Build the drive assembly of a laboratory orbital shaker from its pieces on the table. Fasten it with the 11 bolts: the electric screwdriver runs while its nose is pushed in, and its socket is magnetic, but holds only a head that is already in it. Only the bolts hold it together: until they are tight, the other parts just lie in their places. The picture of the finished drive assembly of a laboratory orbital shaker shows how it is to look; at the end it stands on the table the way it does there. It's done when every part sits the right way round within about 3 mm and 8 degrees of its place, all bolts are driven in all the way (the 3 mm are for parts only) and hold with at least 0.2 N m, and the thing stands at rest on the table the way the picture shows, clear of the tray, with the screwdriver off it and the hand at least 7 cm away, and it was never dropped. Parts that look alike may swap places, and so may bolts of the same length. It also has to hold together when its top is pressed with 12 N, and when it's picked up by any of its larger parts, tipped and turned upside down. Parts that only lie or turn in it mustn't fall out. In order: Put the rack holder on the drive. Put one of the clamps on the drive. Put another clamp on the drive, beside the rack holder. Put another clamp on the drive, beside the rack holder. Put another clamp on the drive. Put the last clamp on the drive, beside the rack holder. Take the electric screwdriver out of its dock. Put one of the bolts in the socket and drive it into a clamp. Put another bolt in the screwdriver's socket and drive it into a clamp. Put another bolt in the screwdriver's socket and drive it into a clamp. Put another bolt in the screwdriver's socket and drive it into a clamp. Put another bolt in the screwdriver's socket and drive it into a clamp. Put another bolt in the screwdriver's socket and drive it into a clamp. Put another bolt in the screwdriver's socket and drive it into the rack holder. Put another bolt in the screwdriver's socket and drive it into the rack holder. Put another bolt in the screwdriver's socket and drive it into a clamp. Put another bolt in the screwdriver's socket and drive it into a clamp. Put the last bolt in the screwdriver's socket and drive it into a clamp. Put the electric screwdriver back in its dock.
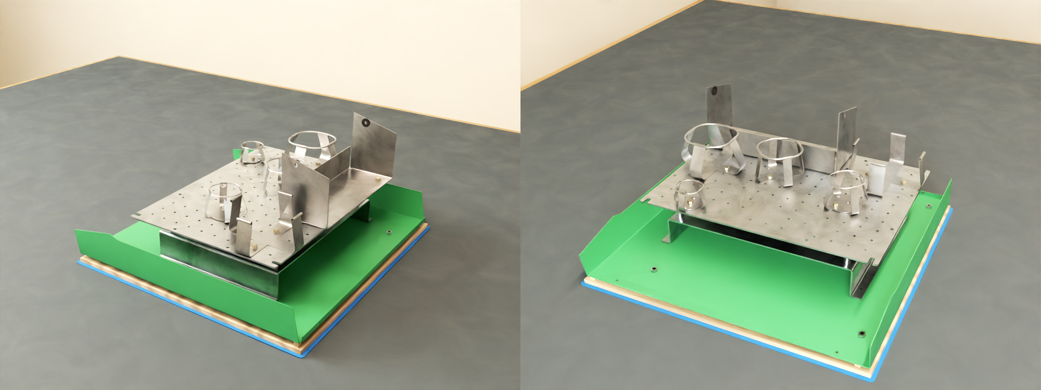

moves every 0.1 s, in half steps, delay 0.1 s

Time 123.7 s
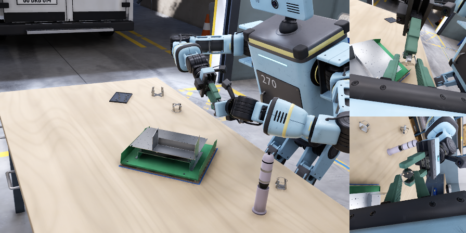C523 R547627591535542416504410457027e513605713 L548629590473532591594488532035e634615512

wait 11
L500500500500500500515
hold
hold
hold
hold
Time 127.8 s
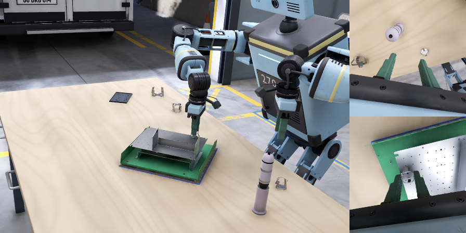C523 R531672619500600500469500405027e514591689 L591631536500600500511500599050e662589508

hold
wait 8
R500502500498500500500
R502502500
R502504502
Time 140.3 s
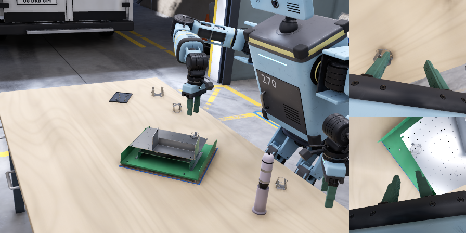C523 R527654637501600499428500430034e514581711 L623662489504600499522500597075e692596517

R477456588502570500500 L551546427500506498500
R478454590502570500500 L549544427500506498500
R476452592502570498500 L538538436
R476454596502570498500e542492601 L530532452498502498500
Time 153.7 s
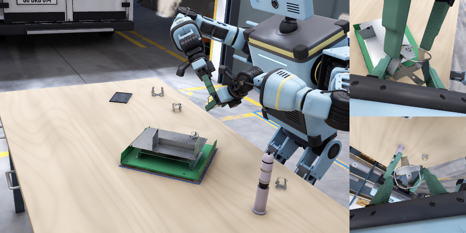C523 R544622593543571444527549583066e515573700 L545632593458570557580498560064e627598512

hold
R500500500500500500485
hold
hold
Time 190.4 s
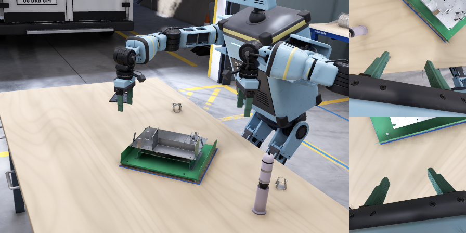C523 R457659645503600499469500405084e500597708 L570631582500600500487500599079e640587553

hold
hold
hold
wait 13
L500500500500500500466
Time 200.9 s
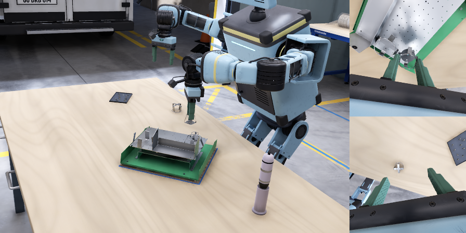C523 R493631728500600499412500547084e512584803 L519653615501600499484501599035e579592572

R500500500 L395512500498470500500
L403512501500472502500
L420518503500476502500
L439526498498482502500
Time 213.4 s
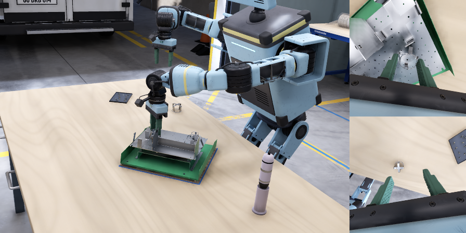C523 R495635728502600504413500548065e510586801 L491672614501600498455502589041e562603591

R527580505519508487500 L498484500
R529584508520508487500 L498476500
R532586510520510487500 L498468500
R533588506520510485500e473522461 L502460500
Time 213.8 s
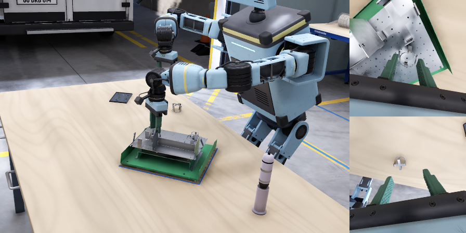C523 R501652730512598517416501554065e505589795 L491668614501600498455502589041e562600590

R535590503520510485500 L508458497
R535586503520510487500 L521464489500504500500
R531582506520510487500 L538472481500508500500
R525570507517508490500 L559476476500510500500e545476444
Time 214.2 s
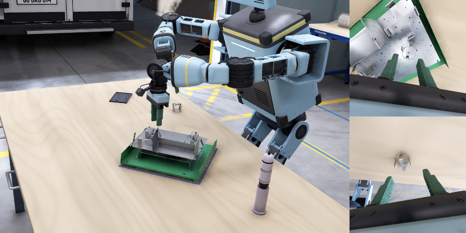C523 R508672731524592531420501560065e499596785 L494660613500600498457502590041e566596585

R521554505513506492500e486522468 L573472472502512500500
R517534504509504495500 L583468469502516498500
R510520503506502497500 L588464464500518498500
R506510501 L588462462500518498500
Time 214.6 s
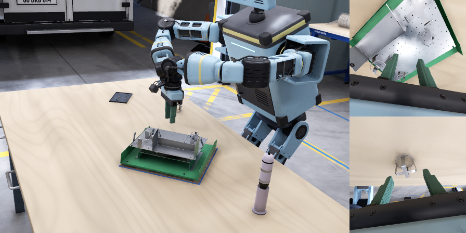C523 R512682732530587538423499564065e497600780 L510653607500600499467502594041e580591571

L586462460502516500500
L588464460502516500500
L590466460502518498500e587480458
L590464462502518498500
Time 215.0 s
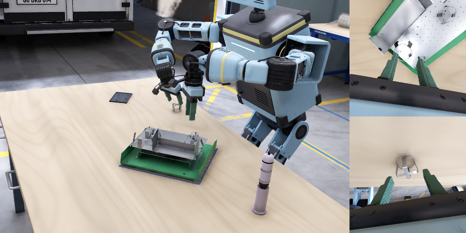C523 R513683732531587538423499564065e497600780 L529645598500600499479501598041e599588560

L588464466500516498500
L589466468500516498500
L589468470502518498500
L589468468502518498500
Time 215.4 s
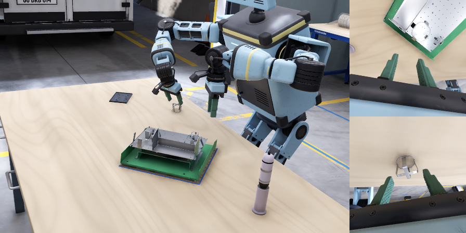C523 R513683732531587538423499564065e497600780 L548638591500600499491501600041e618586554

L587468468500516500500
L573476472500514500500
L559482476500512498500
L538488483
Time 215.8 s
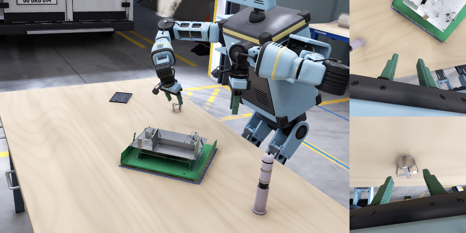C523 R513683732531587538423499564065e497600780 L565632584499600500503500600041e636587553

L523492489500504498500
L509496495
hold
hold
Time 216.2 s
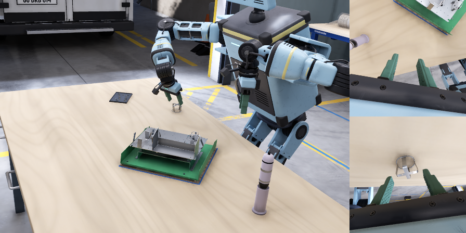C523 R513683732531587538423499564065e497600780 L569630582500600499506501600041e640587553

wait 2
R500502500
R503506504
R507514505500500498500
R511524511
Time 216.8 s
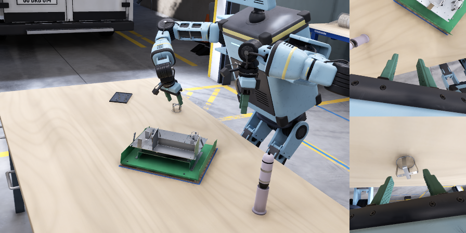C523 R513683732531587538423499564065e497601780 L569630582500600499506501600041e639587553

R512530515
R511526511
R509518505
hold
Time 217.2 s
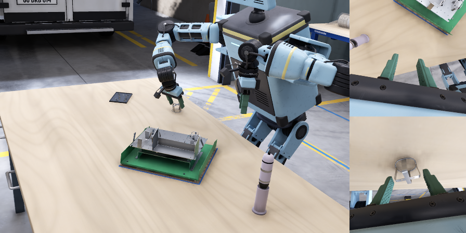C523 R516689735531587538423500564065e497604781 L569630582500600499506501600041e639587553

hold
hold
R500500500500500500485
hold
hold
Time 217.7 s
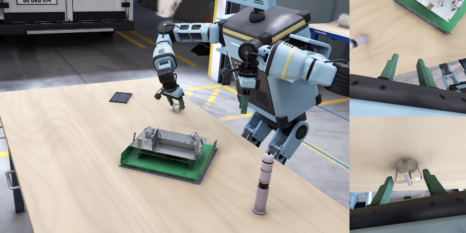C523 R516690735531587538423500564058e497604781 L569630582500600499506501600041e639587553

hold
R500500500500500500492
hold
hold
R500500500500500500504
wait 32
R500494500
R500486500
R499474494496500499500
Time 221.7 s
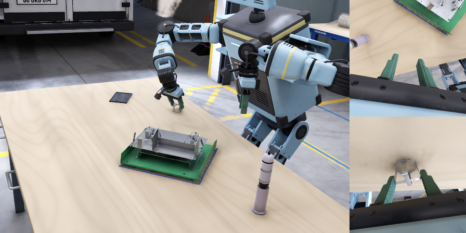C523 R516689735531587538423500564054e497603781 L569630582500600499506501600041e639587553

R500464488494498499500
R500462472485492496500
R500466456475488491500e500482502 L500500500502500500519
R500462436464482489500 L495500505504504503500
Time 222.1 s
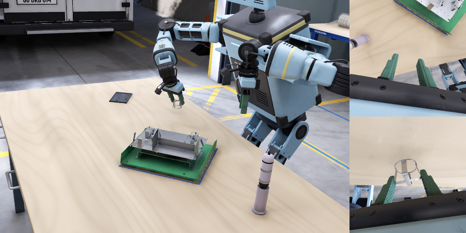C523 R516682730532589532420507560054e498600783 L569630582500600500506500600042e639587553

R501454417454476486500 L485498512507510507500
R504448405446472487500 L469496526514522514500
R505446399440472490500 L453494543523532521500e492498499
R502444395438472492500 L437492559530542530500
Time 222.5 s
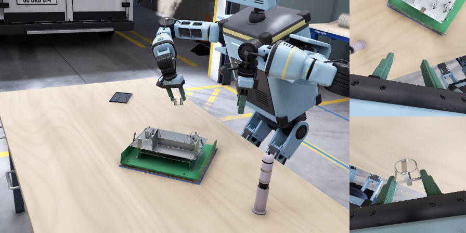C523 R516671712537593506413532537054e498598783 L564630586493599508517493598060e638587553

R499442397439472496500 L427488570534548540500
R499442397437472500500 L421488577534552546500
R501440397438474504500e494504489 L422484579533550550500
R502440397437476510500 L420482579530548557500e473518497
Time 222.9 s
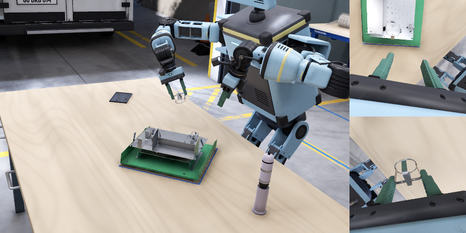C523 R516659690541587473409543501054e497599781 L549627602474589538555482582060e633591553

R504440397437476514500e493512481 L420482581528544561500
R503438399438478516500 L422480579524540561500e464534501
R497436398438480520500 L427480574522536562500
R497444400438484522500 L438494565519528554500
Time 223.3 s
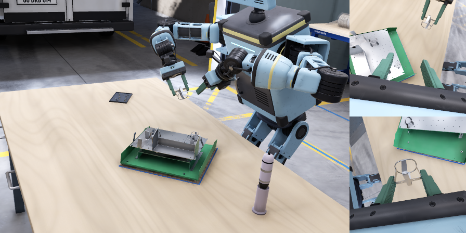C523 R517645668539572443408525468054e495602775 L532623619457564564582498557060e625597553

R497442402441486524500 L449492553514520545500
R497448416447490525500 L464500545510512531500e467530506
R497456432456494522500 L473510538506506517500
R498468454470496514500 L482512529
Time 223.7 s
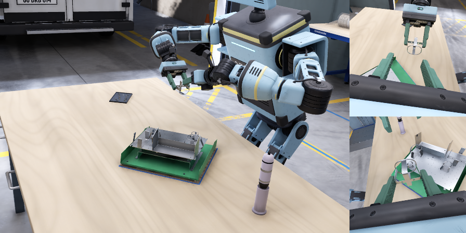C523 R516634648535551421411492455054e494608768 L522623630451544575587518546060e617604555

R498478472481496509500e498506486 L487510522
R500490488490498503500 L493506511
L499502504
hold
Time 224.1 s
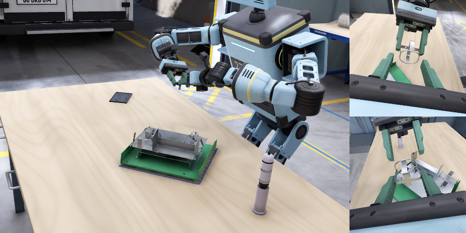C523 R516630643534542416413481455054e493608766 L520624634451543576587519545060e614605555

R500500500
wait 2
L501502504
L499506508
L496510515
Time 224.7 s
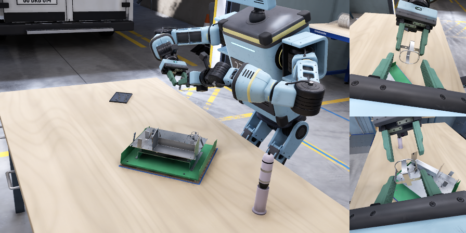C523 R516630643534543416413482455054e493608766 L520625635451543576587519545060e614605555

L494512519
L492510519
L492506515
L493504509
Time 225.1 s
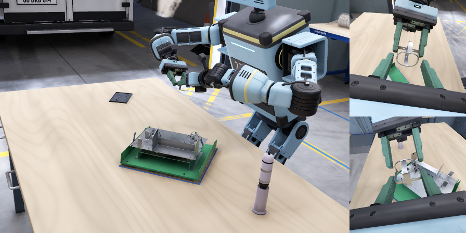C523 R516630643534543416413482455054e493608766 L519627638451543576587519545060e611606556

hold
L500500500
L500500500500500498484
L500500500
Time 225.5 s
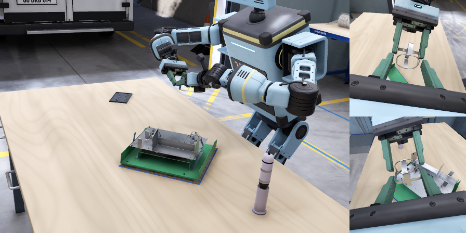C523 R516630643534543416413482455054e493608766 L518627639451543576587519545057e610606556

hold
hold
hold
L500500500500500500493
hold
L500500500500500500504
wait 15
R500500500498500502515
hold
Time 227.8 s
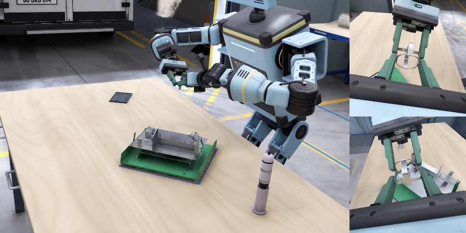C523 R516630643534542416413481455055e493608766 L518627639451543576587519545048e610606556

R500500500500500500500
hold
hold
R497498506
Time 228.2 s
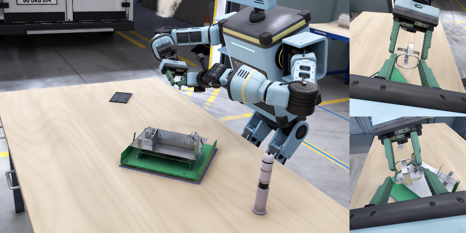C523 R516630643534542416413481455069e493608766 L518627639451543576587518545048e610606556

R492494515
R484488532502500500500
R480484549506502499500 L500500500
R478486563514506496500 L499504494496498497500
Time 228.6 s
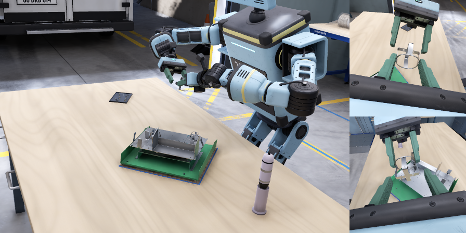C523 R513628650533544417412482455069e495607773 L518627639451543576587518545048e610606556

R479492571525510493500 L496512488487498492500
R478502580537516489500 L493524477474498483500e478460501
R478510590547522488500 L489536463462498475500
R475512598551526487500e520450548 L486548451449496466500
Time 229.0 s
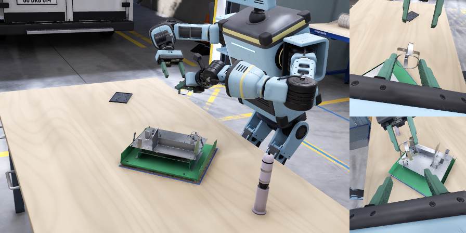C523 R508628667528562427407499464069e498599784 L517633634457561566589516544048e606599557

R471508603553528489500 L482554444440494459500
R470508607553532491500 L481556434434494456500e418436539
R470508611554534493500 L485556429432494457500
R472506611552536497500 L487550431434494458500
